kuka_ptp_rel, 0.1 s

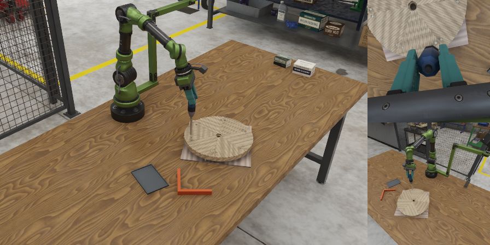R joints -12 3 -15 107 -6 66 125, 401 20 240, 26 16 -95, 49 -87 -1, 31. Camera 1272 -1065 1079, -53 63 -57, 76 65 2

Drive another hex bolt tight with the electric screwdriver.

GRIP(0.0)
